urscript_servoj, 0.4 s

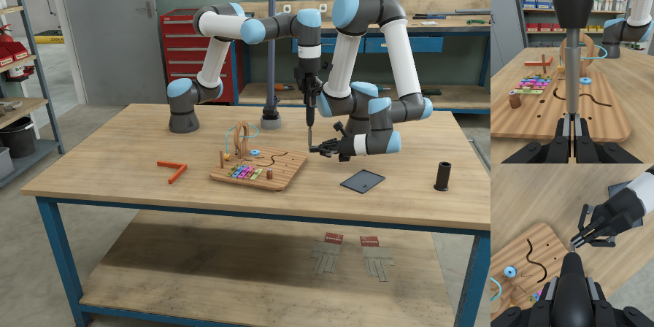R joints 48 33 54 88 89 96, 443 213 294, -1 2 -100, 74 67 0, 30. L joints -26 20 125 76 37 17, 443 240 98, -17 -96 -21, -98 18 1, 2. Camera 1915 318 796, -87 -21 -46, -21 98 -5
servoj([0.8368, 0.5829, 0.9473, 1.5321, 1.5475, 1.6768]) # right
rq_move(165) # right
servoj([-0.4462, 0.3491, 2.1807, 1.3258, 0.6520, 0.2954]) # left
rq_move(248) # left

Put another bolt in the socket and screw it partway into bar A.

servoj([0.8362, 0.5788, 0.9574, 1.5418, 1.5465, 1.9943]) # right
rq_move(194) # right
servoj([-0.4471, 0.3488, 2.1797, 1.3195, 0.6520, 0.2911]) # left
rq_move(255) # left
